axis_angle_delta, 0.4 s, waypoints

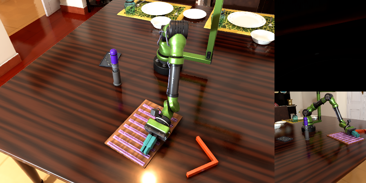R 596 106 32, 93 -19 -33, 20 98 0, 5. Camera 1064 321 819, -66 -33 -68, -41 91 -4

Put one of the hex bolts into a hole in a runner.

position: 0.1 -0.1 0.0; gripper: 0.5
